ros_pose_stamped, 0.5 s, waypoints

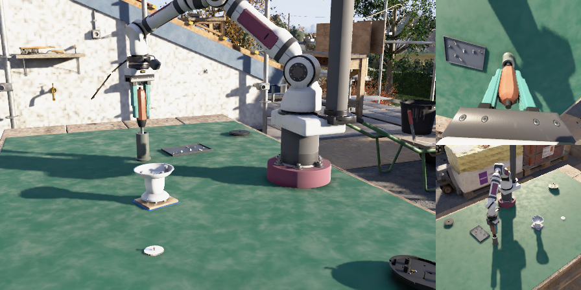R 358 -341 148, 0 0 -100, 94 33 0, 29. Camera 615 1044 391, -33 -91 -24, -94 34 -1
pose: {position: {x: 0.3584, y: -0.3414, z: 0.1482}, orientation: {x: 0.578, y: 0.816, z: -0.001, w: 0.001}}
gripper: {position: 0.0286}

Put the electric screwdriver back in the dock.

pose: {position: {x: 0.3586, y: -0.3415, z: 0.1208}, orientation: {x: 0.578, y: 0.816, z: -0.001, w: 0.002}}
gripper: {position: 0.0000}
